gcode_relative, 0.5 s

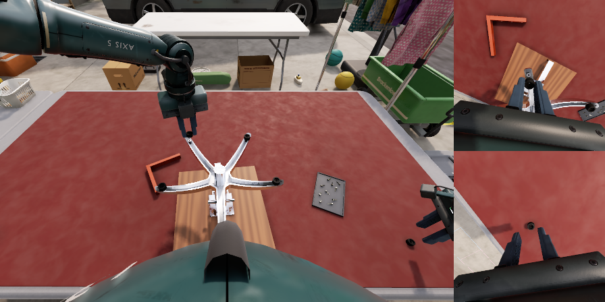R 303 -519 80, 0 3 -100, 96 -26 -1, 32. L 525 107 232, 0 0 -100, 33 -94 0, 18. Base. Head 0 47. Camera 109 0 598, 68 0 -73, 0 -100 0

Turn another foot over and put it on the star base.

T1 G91 G1 X-0.9 Y-8.1 Z-17.1 A-1.4 B0.1 C-0.2 S31.7
T2 G91 G1 X0.0 Y0.0 Z0.0 A0.0 B0.0 C0.0 S13.8
